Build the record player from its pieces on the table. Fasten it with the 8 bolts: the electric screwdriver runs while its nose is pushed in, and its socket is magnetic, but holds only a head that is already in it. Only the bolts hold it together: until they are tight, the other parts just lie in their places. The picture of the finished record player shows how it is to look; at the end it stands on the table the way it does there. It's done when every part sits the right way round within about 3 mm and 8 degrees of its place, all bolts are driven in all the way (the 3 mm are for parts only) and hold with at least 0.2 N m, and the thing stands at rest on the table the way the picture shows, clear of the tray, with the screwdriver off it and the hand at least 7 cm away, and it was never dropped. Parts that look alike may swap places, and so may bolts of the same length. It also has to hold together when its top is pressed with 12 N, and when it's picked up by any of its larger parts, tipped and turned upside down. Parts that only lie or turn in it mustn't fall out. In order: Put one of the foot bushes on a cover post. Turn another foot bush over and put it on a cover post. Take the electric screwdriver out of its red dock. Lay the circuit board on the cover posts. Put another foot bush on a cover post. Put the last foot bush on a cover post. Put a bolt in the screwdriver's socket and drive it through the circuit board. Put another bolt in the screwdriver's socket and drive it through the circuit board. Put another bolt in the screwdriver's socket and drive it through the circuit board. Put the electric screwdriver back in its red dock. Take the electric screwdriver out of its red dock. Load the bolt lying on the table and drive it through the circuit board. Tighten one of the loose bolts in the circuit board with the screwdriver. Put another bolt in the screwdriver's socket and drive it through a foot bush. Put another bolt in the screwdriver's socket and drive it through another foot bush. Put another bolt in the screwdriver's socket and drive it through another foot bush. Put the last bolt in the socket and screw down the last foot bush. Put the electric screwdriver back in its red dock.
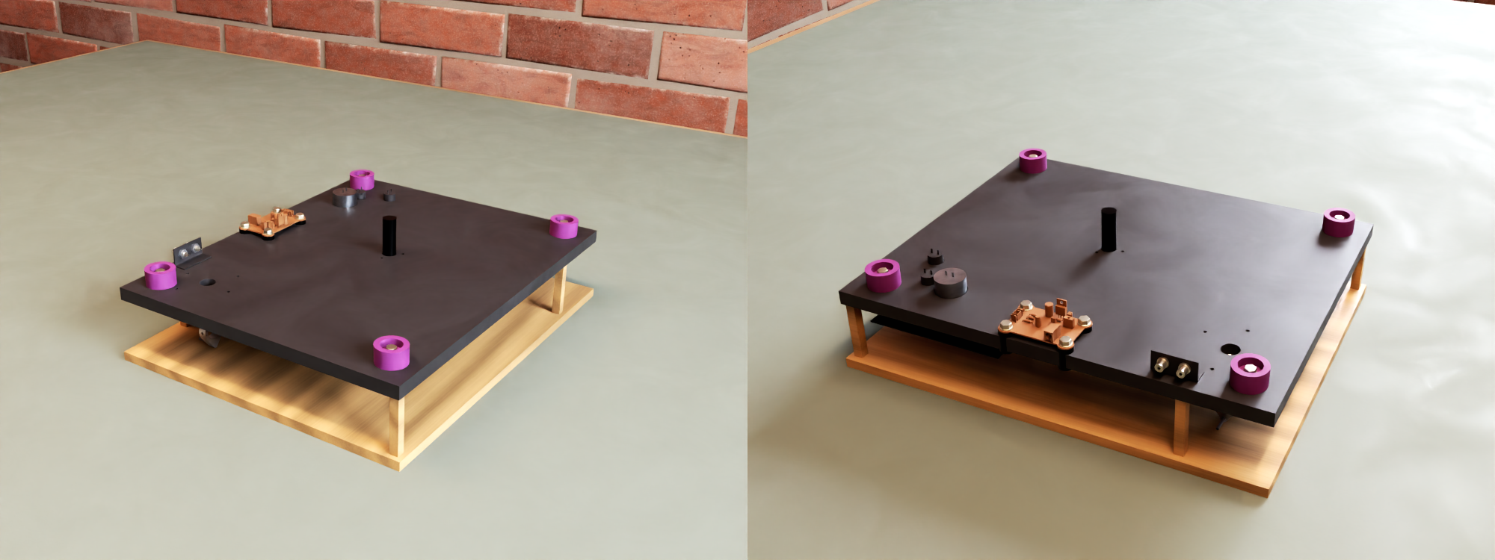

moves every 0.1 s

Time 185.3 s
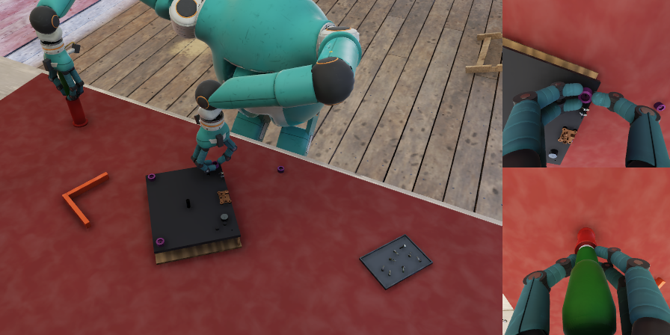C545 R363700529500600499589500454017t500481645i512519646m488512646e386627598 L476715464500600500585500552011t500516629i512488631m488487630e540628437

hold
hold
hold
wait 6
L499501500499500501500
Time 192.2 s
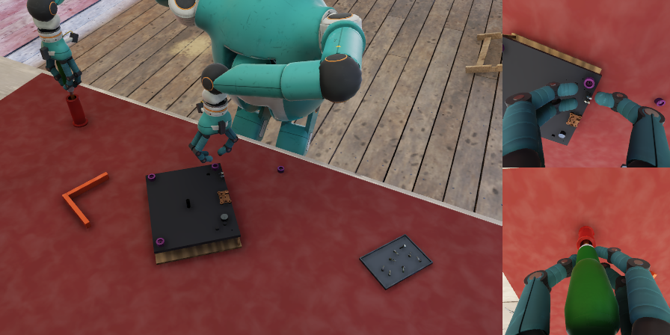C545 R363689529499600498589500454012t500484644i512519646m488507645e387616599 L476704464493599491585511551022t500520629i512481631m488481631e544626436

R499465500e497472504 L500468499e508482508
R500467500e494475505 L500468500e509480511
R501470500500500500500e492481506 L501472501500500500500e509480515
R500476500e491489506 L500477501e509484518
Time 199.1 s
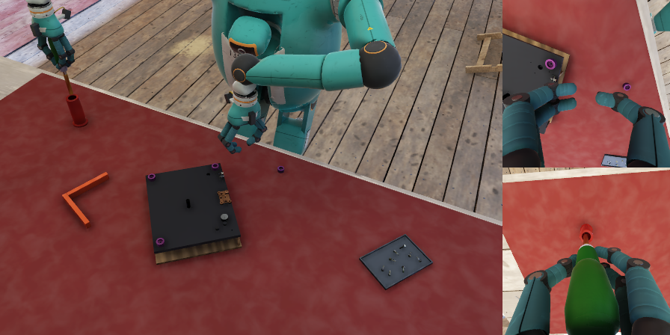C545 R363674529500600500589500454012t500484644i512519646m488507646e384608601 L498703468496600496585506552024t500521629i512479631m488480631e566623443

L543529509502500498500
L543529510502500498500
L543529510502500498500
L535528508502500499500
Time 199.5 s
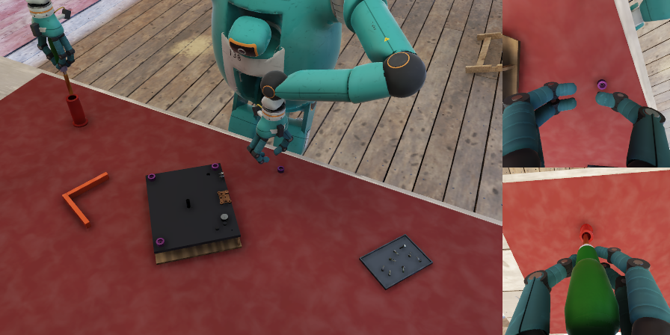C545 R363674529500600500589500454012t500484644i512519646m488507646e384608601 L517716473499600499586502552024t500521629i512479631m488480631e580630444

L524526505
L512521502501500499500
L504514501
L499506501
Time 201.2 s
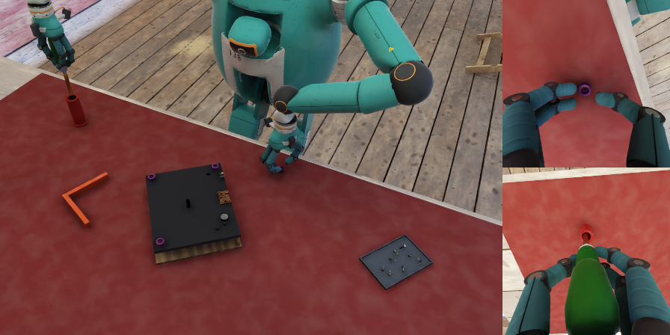C545 R363674529500600500589500454012t500484644i512519646m488507646e384608601 L523726474500600500586500552024t500521629i512479631m488480631e585635446

L499506499
L499507500
L499506500
Rt500520491 L499506500
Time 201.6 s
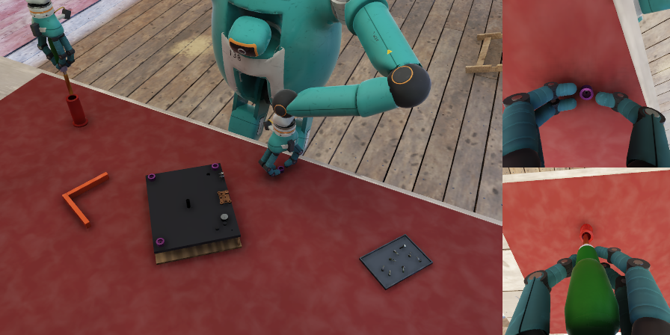C545 R363674529500600500589500454012t500484644i512519646m488507646e384608601 L522728474500600500586500552024t500521629i512479631m488480631e584637446

L500506500
L500504500
hold
hold
Lt500495500i500505500m500505500
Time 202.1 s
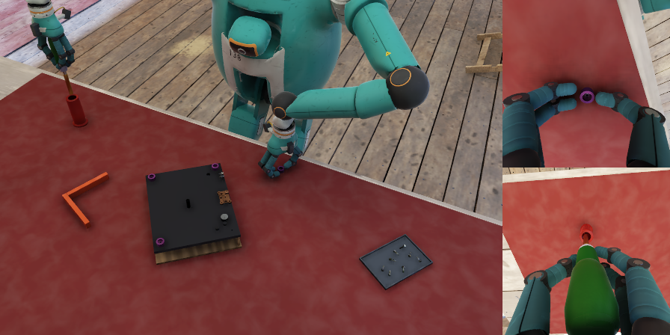C545 R363674529500600500589500454012t500484644i512519646m488507646e384608601 L522730474500600500586500552024t500521629i512480631m488480631e583638446

hold
Lt500495500i500505500m500505500
Lt500497500i500506500m500505500
Lt500498500i500505500m500505500
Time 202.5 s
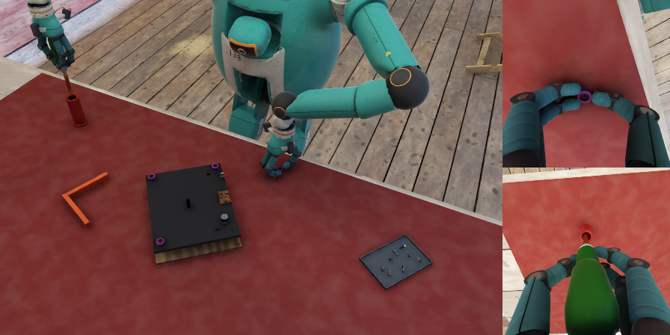C545 R363674529500600500589500454012t500484644i512519646m488507646e384608601 L522730474500600500586500552013t500516630i512486631m488486631e583638446

Lt500497500i500505500m500505500
Lt500500499i500501499m500500499
Li500501498m500500498
Lm500500499
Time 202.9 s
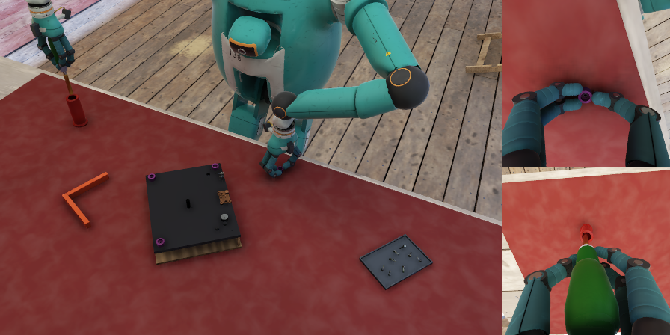C545 R363674529500600500589500454012t500484644i512519646m488507646e384608601 L522730474500600500586500552012t500516629i512487631m488487630e583638446

Lt500497499i500503499m500502500
Ri500476488
hold
Lm500502499
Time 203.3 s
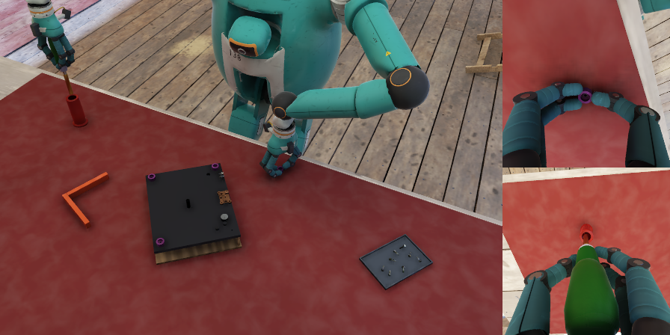C545 R363674529500600500589500454012t500484644i512519646m488507646e384608601 L522730474500600500586500552011t500515629i512487631m488487631e584638446

hold
hold
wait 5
L501499500
L501497500
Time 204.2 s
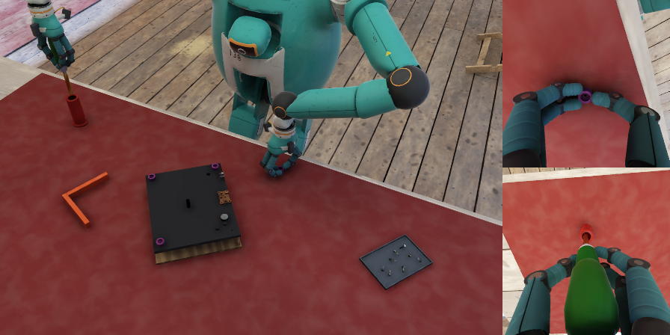C545 R363674529500600500589500454012t500484644i512519646m488507646e384608601 L523729474500600500586500552011t500515629i512487631m488487631e584638446

L499493498499499500500
L496487492499497500500
L492484484500493500500
L485484472501489500500e495484497
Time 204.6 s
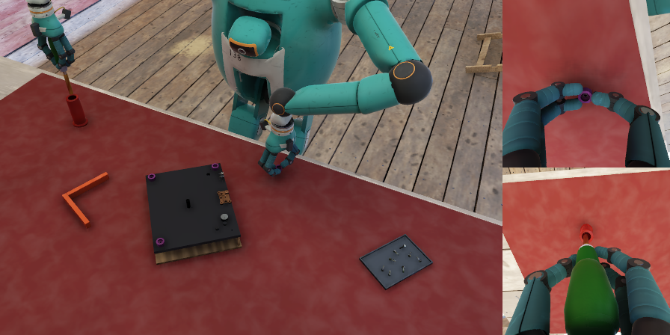C545 R363673529500600500589500454012t500484644i512519646m488507646e384608601 L520724469500600500581500558011t500515629i512487631m488487631e584635445

L480486463500486500500
L478487458500484500500
L478489457500483500500
L479489457500483500500
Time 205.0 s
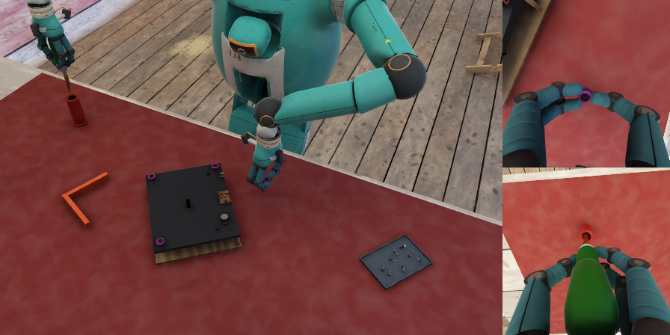C545 R363674529500600500589500454012t500484644i512519646m488507646e384608601 L510718450500600500564500577011t500515629i512487631m488487631e579630444

L479490459500483500500
L477489459499484500500
L477489459499484500500
L477488459499483500500
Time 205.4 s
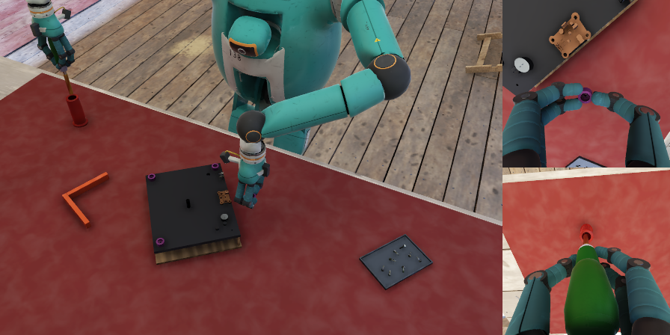C545 R363674529500600500589500454012t500484644i512519646m488507646e384608601 L500713432500600500543500590011t500515629i512487631m488487631e571630443

L477488459499483500500
L478490460499484500500
L480494463499485501500
Rm500493497 L485502470499488501500
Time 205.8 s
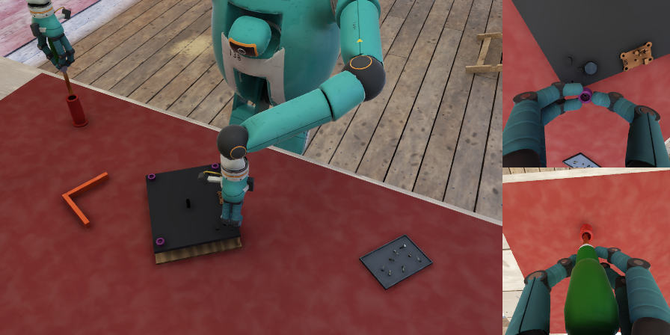C545 R363674529500600500589500454012t500484644i512519646m488507646e384608601 L491710415500600500520500598011t500515629i512487631m488487631e558631443

L490509480500492500500
L495511490
L499510497
hold
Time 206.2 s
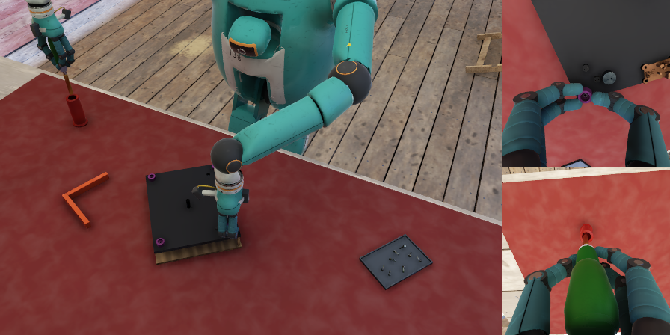C545 R363674529500600500589500454012t500484644i512519646m488507646e384608601 L489714411500600500515500599011t500515629i512487631m488487631e552635445

hold
L500500500499500500500
L500500500
Ri500475488
hold
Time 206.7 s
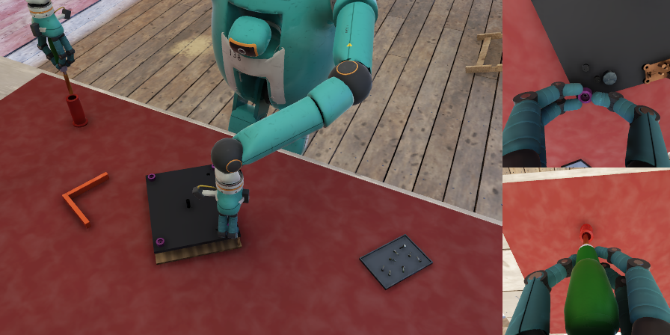C545 R363674529500600500589500454012t500484644i512519646m488507646e384608601 L489714411500600499515501599011t500515629i512487631m488487631e552635445

hold
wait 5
L501501500499500501500
L500504500497500503500
L500506501496500505500
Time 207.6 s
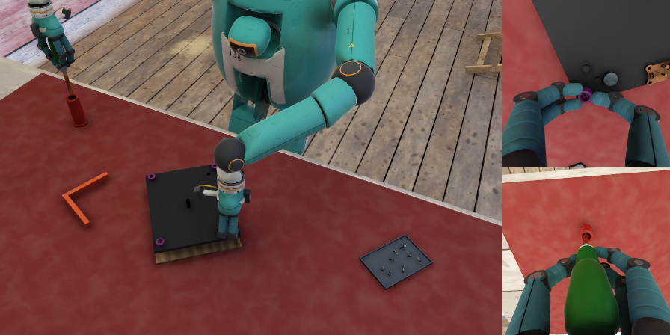C545 R363674529500600500589500454012t500484644i512519646m488507646e384608601 L488715411497600496515504599011t500515629i512487631m488487631e554635444

L500506501497500503500
L501504500
hold
L500501500t500499500i500502499
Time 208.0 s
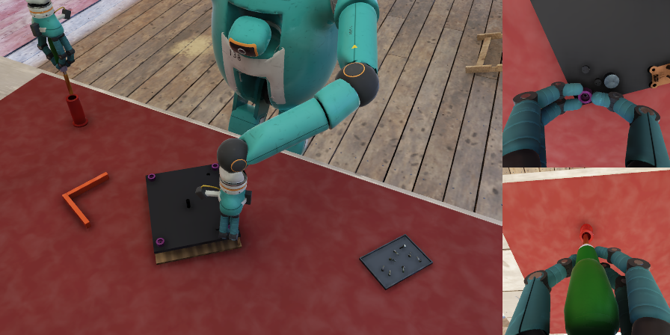C545 R363674529500600500589500454012t500484644i512519646m488507646e384608601 L489717411496600495515506599011t500515629i512487631m488487631e556636444

Lt500499500i500501500m500501500
Lt500501500i500499500m500499500
Lt500503500i500497500m500497500
Lt500504500i500496500m500496500
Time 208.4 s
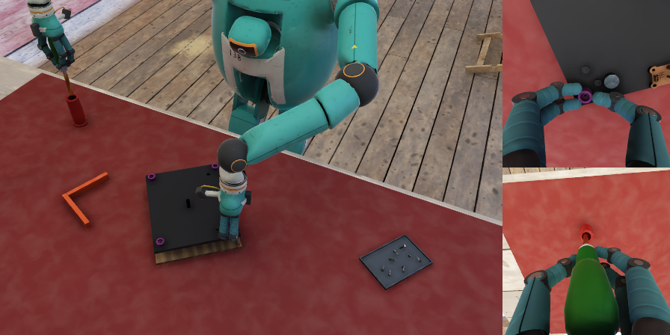C545 R363674529500600500589500454012t500484644i512519646m488507646e384608601 L489717411496600495515506599015t500517630i512486631m488486631e556636444

Lt500505500i500495500m500495500
Lt500502500i500495500
hold
Li500499499
hold
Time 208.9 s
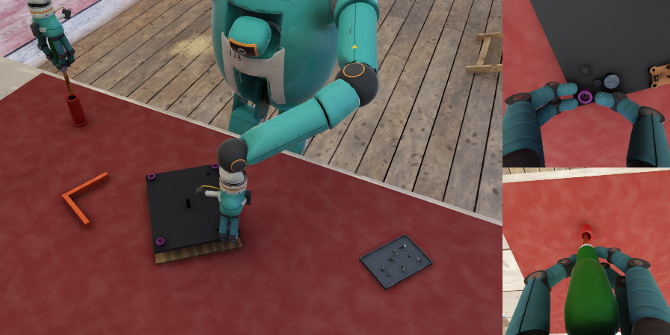C545 R363674529500600500589500454012t500484644i512519646m488507646e384608601 L489717411496600495515506599022t500520630i512481630m488481631e556636444

hold
hold
hold
hold
hold
hold
hold
hold
hold
hold
hold
hold
hold
hold
hold
hold
hold
hold
hold
hold
hold
hold
hold
hold
hold
hold
hold
hold
hold
hold
hold
hold
hold
hold
hold
Rm500493498
hold
hold
Rm500493497
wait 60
Rm500493497
hold
hold
hold
hold
hold
hold
hold
hold
hold
hold
R500500500 L500498500
R498502499499500498500 L500493500
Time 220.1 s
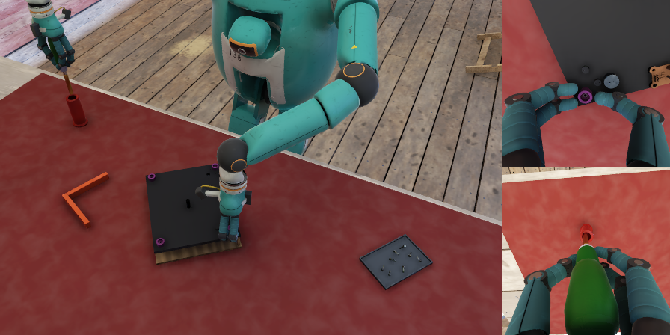C545 R363674529500600500589500454012t500483644i512519646m488507646e384608601 L489717411496600495515506599022t500520630i512481630m488481631e556635444

R498509499498500497500 L503488500500498500500t500495500i500505500m500505500e505489498
R500527500 L514486500501493500500
R501541501e497510496 L528489499501487501500t500495500i500505500m500505500
R502540500 L541497497501482501500t500497500i500504500m500504500
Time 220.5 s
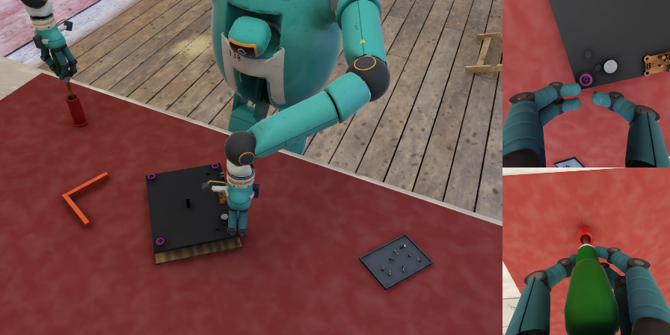C545 R363685529503600498589497454012t500483644i512519646m488507646e383611600 L495711411496600495505506600013t500515630i512485630m488486631e563631443

R501531498m500492496 L550504497502478500500t500500499i500501499m500502499
R500521499 L551504497502476500500t500499499i500502499m500502499
R499515501 L550507499502476500500t500499499m500502499
R499507500m500493497 L550507499502477500500
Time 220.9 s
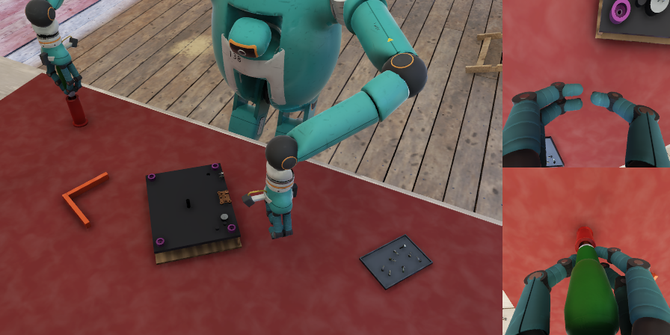C545 R363696528502600498589497454012t500483644i512519646m488506646e382616598 L517714410497600496470503595009t500514629i512488630m488488630e581629444

R500501500 L550506499502477500500i500501500
L551506498502476500500t500499500i500501500m500501500e534493512
L551507497501476500500t500500501i500500501m500499501
L550507497501477500500
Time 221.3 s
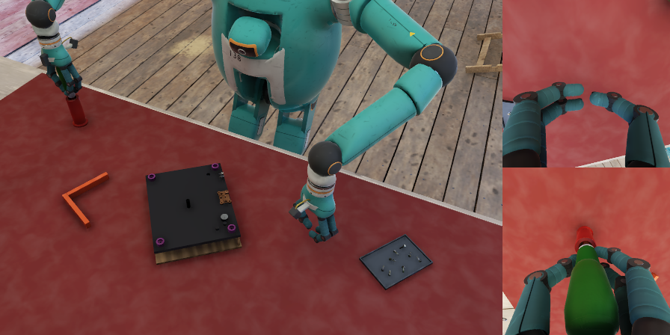C545 R362696528502600498589497454012t500483644i512519646m488506646e382616598 L539716409498600497438501578007t500513629i512489630m488489630e597627449

L550508498502477500500t500500501
L550505497501477500500
L552505497501476500500
L552506498501476499500
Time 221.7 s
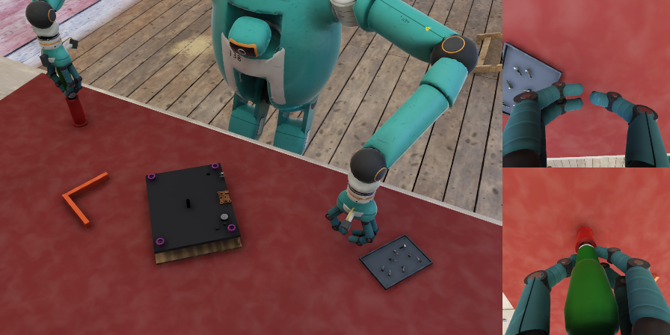C545 R363696528502600498589497454012t500483644i512519646m488506646e382616598 L562719408499600498414500551008t500513630i512488630m488488631e609625455

L551506498501477499500
L550507498501477500500
L547507497501478500500
L537505498501482499500e508496507
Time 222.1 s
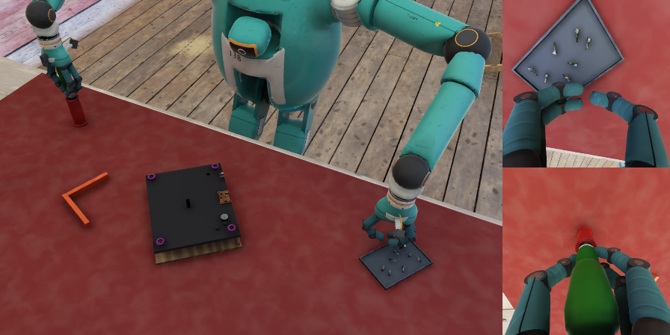C545 R363696528502600498589497454012t500483644i512519646m488506646e382616598 L584722407499600500402499518008t500513630i512488631m488488631e617624461

L525503498500488499500
L512501499500494499500
L504501500
hold
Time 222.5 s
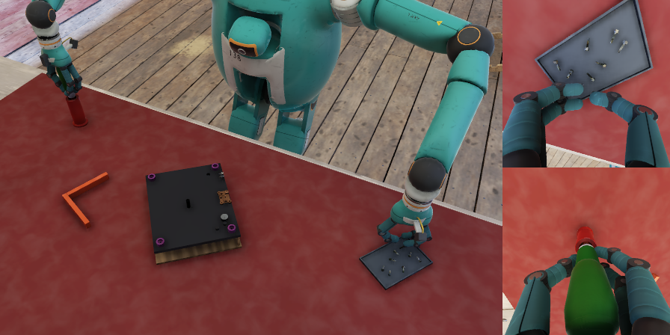C545 R362696529502600498589497454012t500483644i512519646m488506646e382617598 L591723406500600500400500506008t500513630i512488631m488488631e618623462

hold
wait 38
R500500500
R499501501
R499502501
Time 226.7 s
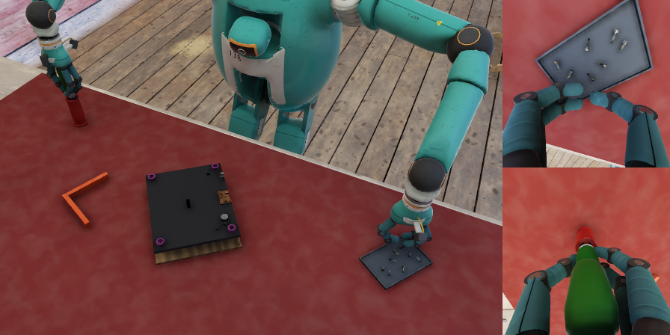C545 R362697529502600498589497454012t500483644i512519646m488506646e382617598 L591723406501600500400501506008t500513630i512488631m488488631e618623462

R499502501
R500503500
R501504500
R501503500
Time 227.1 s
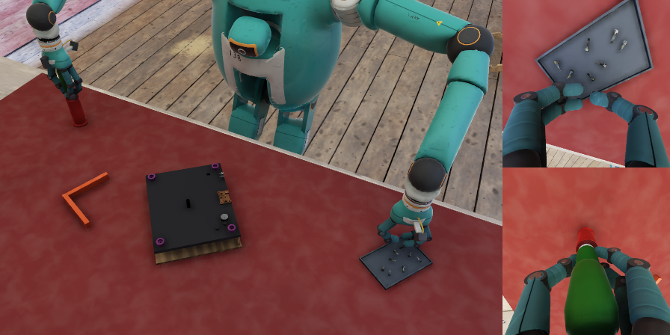C545 R362699529502600498589497454012t500483644i512519646m488506646e382617598 L591723406501600500400501506008t500513630i512488631m488488631e618623462

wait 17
Ri500475487
hold
hold
hold
hold
hold
hold
hold
hold
Ri500475488
hold
hold
hold
hold
hold
hold
hold
hold
hold
hold
hold
hold
hold
hold
hold
R500501500
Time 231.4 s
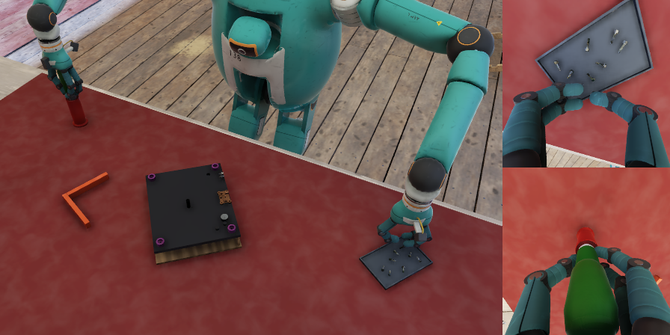C545 R362699529502600498589497454012t500484644i512519646m488506646e382618598 L591723406501600500400501506008t500513630i512488631m488488631e618623462

R499504500t500518492i500478490m500494497
R499504501t500508497i500489496m500497499
R499502501t500499500i500500501m500501500
Rt500498500i500501500m500502500
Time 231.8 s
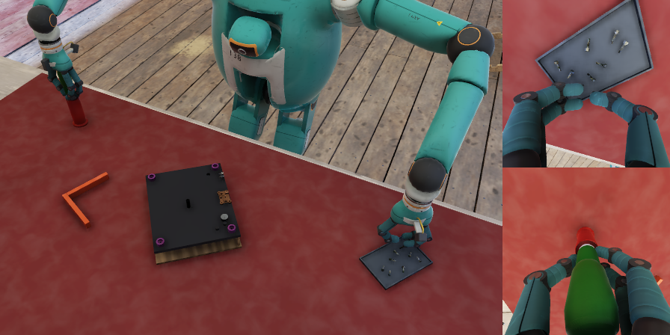C545 R362700529502600498589497454015t500482645i512521646m488508646e382618598 L591723406501600500400501506008t500513630i512488631m488488631e618623462

Rt500497500i500502500m500503500
Rt500496500i500503499m500504500
Rt500490501i500509500m500516501
Ri500512500m500520500 L500499500
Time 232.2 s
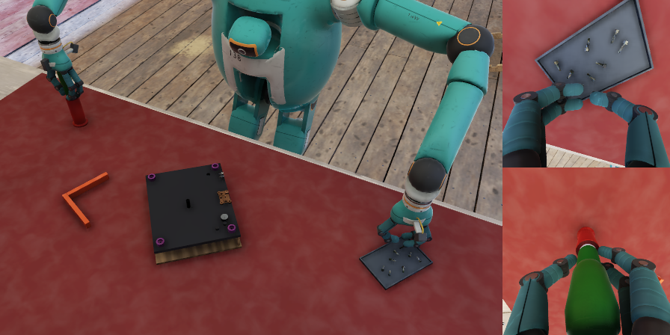C545 R362700529502600498589497454029t500475645i512527646m488516646e382618598 L591723406501600500400501506008t500513630i512488631m488488631e618623462

Ri500508500m500523500
Ri500501500m500512500
Ri500496501m500503501
Rm500497501
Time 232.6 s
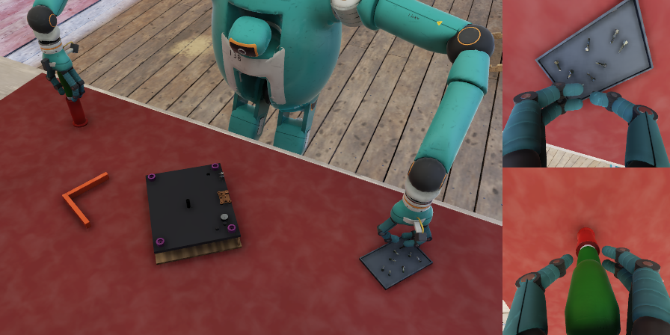C545 R362700529502600498589497454042t500472646i512530647m488531647e382618598 L591723406501600500400501506008t500513630i512488631m488488631e618623462

Ri500497500
hold
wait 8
R501500500
R502499502501500501500
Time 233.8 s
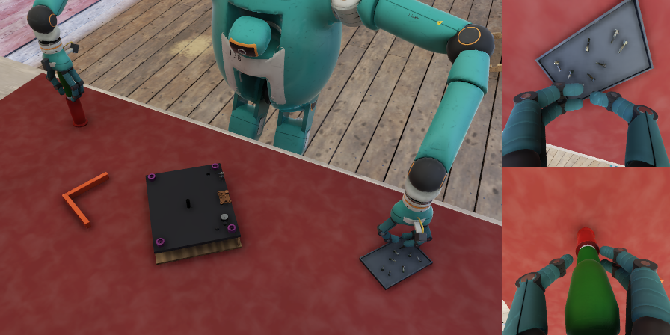C545 R362700529502600498589497454039t500471646i512528646m488528647e382618598 L591723406501600500400501506008t500513630i512488631m488488631e618623462

R502498503502501502500
R501500502
R500503500
R500505500
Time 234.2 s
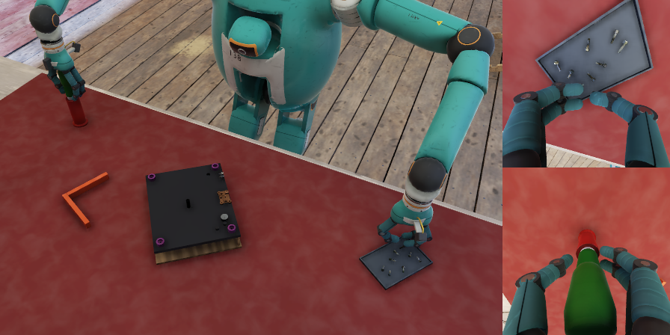C545 R363700530500600500588500453039t500471646i512528646m488528647e382618598 L591723406501600500400501506008t500513630i512488631m488488631e618623462

R500505500
R500505500
Rt500501500m500499500
Rt500505500i500495500m500494500
hold
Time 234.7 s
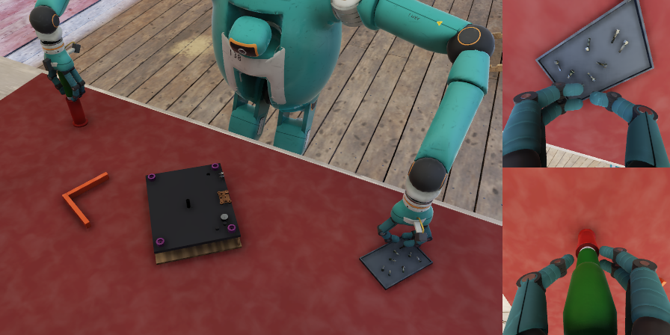C545 R363700529500600500588500453034t500474646i512526646m488525647e382618598 L591723406501600500400501506008t500513630i512488631m488488631e618623462

Rt500505500m500494500
Rt500505500i500496500m500494500
Rt500505500i500496500m500494500
Rt500505500i500496500m500494500
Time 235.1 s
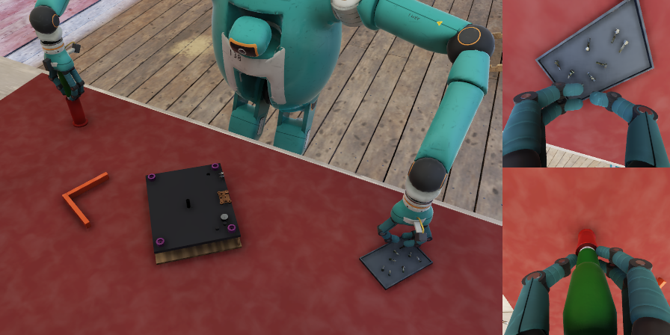C545 R363700529500600500588499453023t500480646i512522647m488519647e382618598 L591723406501600500400501506008t500513630i512488631m488488631e618623462

Rt500501500i500501500m500494500
Rt500506498i500496499m500495498
Rt500515494i500489496m500489495
Rt500524489i500481493m500483492
Rt500524488i500481493m500482492
Ri500481493m500482493
Rt500523489
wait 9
Lt500499500i500501500m500501500
L499503496500499500500t500498499m500501499
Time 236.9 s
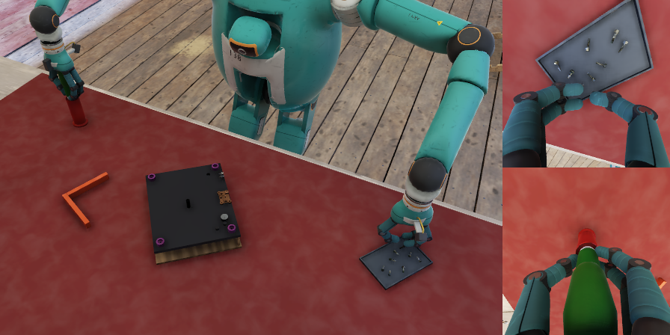C545 R362700529500600499588500453019t500482645i512520646m488516646e382618598 L591723406501600500400501506008t500513630i512488631m488488631e618623462

L498508490500498500500t500496498i500503499m500503499
L496510487500497501500t500495497i500503498m500504498
L496509486500497501500
L497508489500498500500t500502502i500499501m500499501
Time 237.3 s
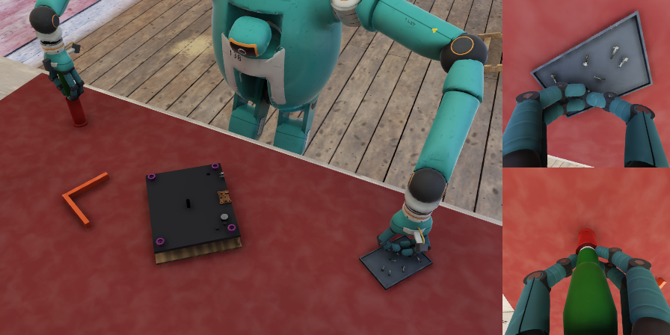C545 R362700529500600499588500453019t500482645i512520646m488516646e382618598 L590727401499600501400499502000t500508627i512491629m488492629e614628459

L498508495
L499507499t500503502
L499505500
L500503500
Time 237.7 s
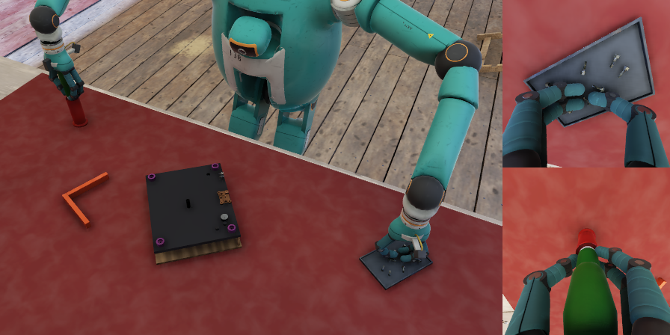C545 R362700529500600499588500453019t500482645i512520646m488516646e382618598 L589730400500600500400500502004t500511629i512490630m488490631e612630458

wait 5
Rm500483493
Lt500500501
Lm500499501
hold
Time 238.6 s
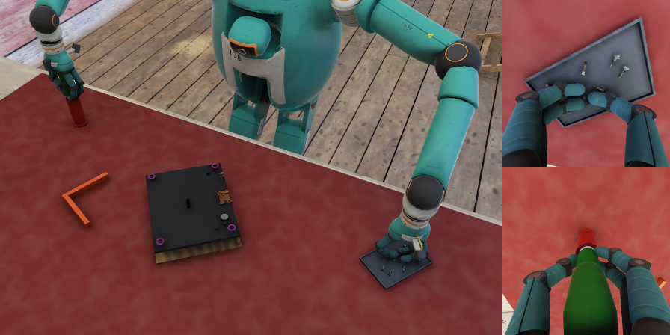C545 R362700529500600499588499453019t500482645i512520646m488516646e382618598 L589730400500600500400500501004t500511629i512490630m488490630e612630458

Lt500498501i500501501m500501501
Lt500495500i500505500m500505500
Ri500480493
Lt500496500i500505500m500505500
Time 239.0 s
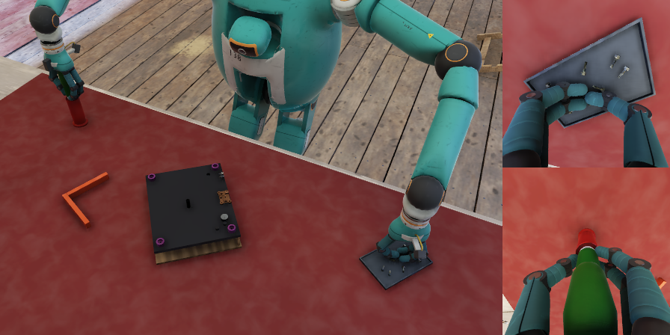C545 R362700529500600499588500453019t500482645i512520646m488516646e382618598 L589730400500600500400500501000t500507629i512494630m488494630e612630458

Lt500498499i500502499m500502499
L500500500t500495497i500504498m500504498
L500499500t500496497i500503498
L500496500t500498499i500501500m500501500
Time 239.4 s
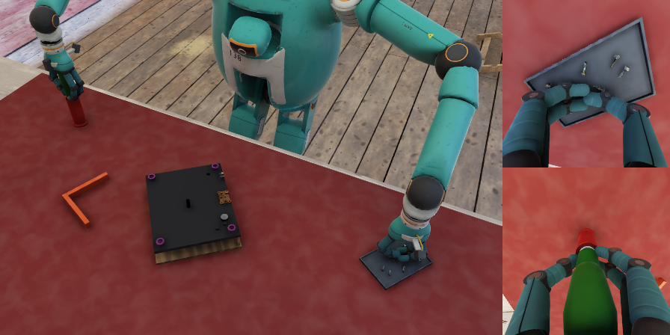C545 R363700529500600499588500453019t500482645i512520646m488516646e382618598 L589729400500600500400500502000t500505628i512496629m488496630e613630458

L500493500i500501500m500501500
L500494500t500498499m500502500
Lm500502499
hold
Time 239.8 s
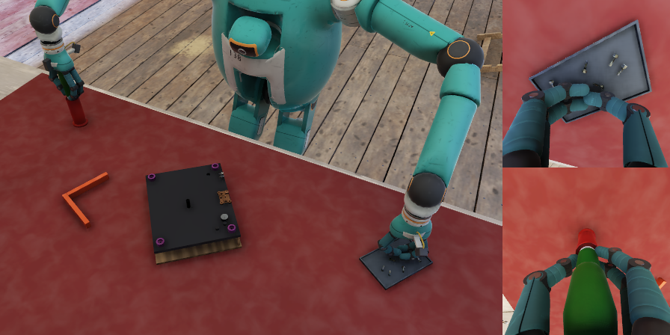C545 R363700529500600499588500453019t500482645i512520646m488516646e382618598 L590728400500600500400500501000t500505629i512496630m488496630e613629458

Li500502499
Lt500497498m500502499
Li500503499m500503499
Lt500496497m500503498
Li500503498m500504498
